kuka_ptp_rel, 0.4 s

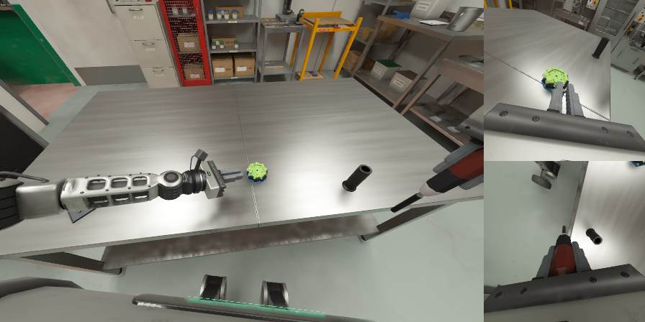R joints 103 86 -85 123 101 -105 -87, 317 -361 287, 0 0 -100, 81 58 0, 30. L joints 46 52 -88 109 143 5 93, 425 47 83, 49 -80 -35, -85 -53 4, 8. Torso joints 415. Base. Head 5 50. Camera 117 7 523, 64 6 -77, 9 -100 0

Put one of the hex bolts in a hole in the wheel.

R: PTP_REL {A1 0.22, A2 -0.15, A3 0.20, A4 -0.12, A5 0.25, A6 -0.35, A7 0.10}
R: GRIP(19.8)
L: PTP_REL {A1 -12.39, A2 -17.54, A3 8.07, A4 -5.85, A5 -12.62, A6 18.76, A7 2.27}
L: GRIP(0.0)
SET_torso({t1 -2.0})
